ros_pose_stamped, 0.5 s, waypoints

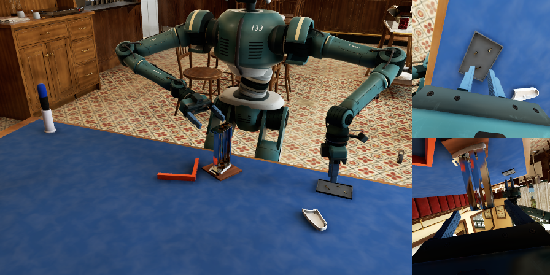R 378 -8 171, 40 85 -34, -91 43 -1, 100. L 368 433 55, 2 8 -100, 96 28 5, 30. Base. Camera 1423 456 670, -81 -37 -44, -42 91 1
right_pose: {position: {x: 0.3781, y: -0.0083, z: 0.1709}, orientation: {x: -0.441, y: 0.690, z: 0.305, w: 0.486}}
right_gripper: {position: 0.0997}
left_pose: {position: {x: 0.3676, y: 0.4327, z: 0.0555}, orientation: {x: -0.599, y: -0.800, z: -0.038, w: 0.013}}
left_gripper: {position: 0.0298}
base: {forward: 0.0000, left: 0.0000, turn_left: 0.000}

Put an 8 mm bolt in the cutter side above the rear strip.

left_pose: {position: {x: 0.3470, y: 0.4643, z: 0.0481}, orientation: {x: -0.769, y: -0.633, z: -0.075, w: 0.050}}
base: {forward: 0.0001, left: -0.0001, turn_left: 0.000}
